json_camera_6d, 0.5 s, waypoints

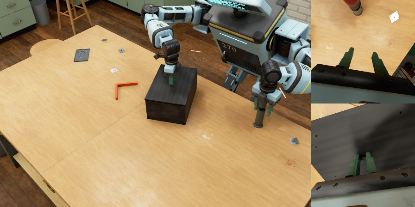R 86 -119 1703, 6 74 67, 29 -65 70, 17. L 468 29 1412, 6 74 67, 71 44 -55, 50. Base. Camera 1210, -6 -74 -67
{"right": {"position": [0.086, -0.119, 1.703], "rotation": [-0.956, -0.149, 0.252, 0.287, -0.652, 0.702], "gripper": 0.017}, "left": {"position": [0.468, 0.029, 1.412], "rotation": [0.699, -0.507, 0.504, 0.712, 0.437, -0.549], "gripper": 0.050}, "base": [0.000, 0.000, 0.000]}

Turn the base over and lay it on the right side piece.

{"right": {"position": [0.087, -0.115, 1.706], "rotation": [-0.956, -0.149, 0.252, 0.287, -0.653, 0.701], "gripper": 0.000}, "left": {"position": [0.468, 0.029, 1.412], "rotation": [0.699, -0.507, 0.504, 0.712, 0.437, -0.549], "gripper": 0.050}, "base": [0.000, 0.000, 0.000]}
